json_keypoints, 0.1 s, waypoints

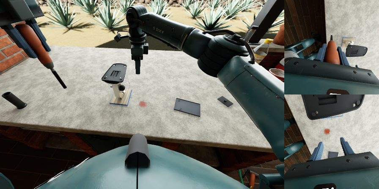R 569 3 239, 1 0 -100, 100 -5 1, 54. L 425 289 397, 0 0 -100, 94 -35 0, 34. Base. Camera 109 -2 536, 68 -2 -73, -3 -100 0
{"right": {"points": [568.0, 2.9, 358.9, 531.8, 4.9, 238.7, 605.5, 1.4, 239.1]}, "left": {"points": [425.1, 289.3, 516.5, 450.5, 279.9, 396.6, 399.9, 298.8, 396.5]}, "base": [0.0, 0.0, 0.000]}

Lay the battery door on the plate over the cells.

{"right": {"points": [568.0, 2.8, 358.8, 531.9, 5.0, 238.5, 605.7, 1.2, 239.0]}, "left": {"points": [425.6, 289.5, 517.0, 434.2, 285.8, 397.0, 415.4, 292.8, 397.1]}, "base": [-0.6, -6.7, 0.004]}
